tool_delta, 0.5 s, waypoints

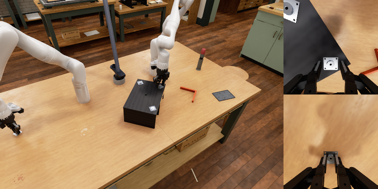R -750 905 675, 0 100 0, 90 0 -43, 19. L 147 771 981, 0 100 0, 77 0 64, 48. Camera 932, 1 66 75, 100 -2 0

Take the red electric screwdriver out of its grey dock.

R500500501500500500481 L501523453494499491513
